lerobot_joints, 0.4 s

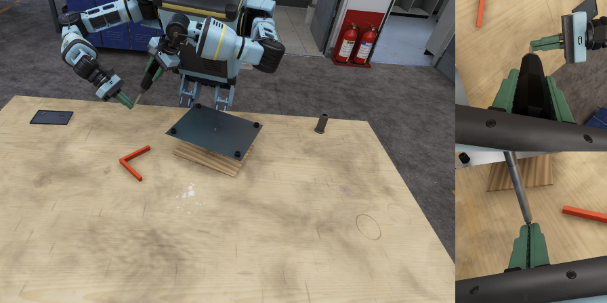R joints 87 58 -77 105 -61 51 -64, 469 -157 141, 0 79 -61, 100 1 0, 2. L joints 116 20 -77 98 99 -74 53, 470 -54 300, 0 -49 -87, -42 -79 45, 33. Torso joints 426. Base. Camera 1400 411 837, -75 -13 -65, -25 96 10
{"right_j1.pos": 86.6, "right_j2.pos": 58.3, "right_j3.pos": -76.7, "right_j4.pos": 105.0, "right_j5.pos": -61.4, "right_j6.pos": 50.7, "right_j7.pos": -63.6, "right_grip.pos": 2, "left_j1.pos": 115.6, "left_j2.pos": 19.5, "left_j3.pos": -77.5, "left_j4.pos": 97.6, "left_j5.pos": 98.8, "left_j6.pos": -73.7, "left_j7.pos": 53.2, "left_grip.pos": 30, "t1.pos": 426.4, "forward.pos": 0.0, "left.pos": 0.0, "turn_left.pos": 0.0}

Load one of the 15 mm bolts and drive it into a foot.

{"right_j1.pos": 86.5, "right_j2.pos": 58.4, "right_j3.pos": -76.7, "right_j4.pos": 105.1, "right_j5.pos": -61.4, "right_j6.pos": 50.7, "right_j7.pos": -63.5, "right_grip.pos": 0, "left_j1.pos": 115.2, "left_j2.pos": 19.9, "left_j3.pos": -77.6, "left_j4.pos": 98.0, "left_j5.pos": 98.6, "left_j6.pos": -73.0, "left_j7.pos": 58.9, "left_grip.pos": 0, "t1.pos": 426.5, "forward.pos": 0.0, "left.pos": 0.0, "turn_left.pos": 0.0}
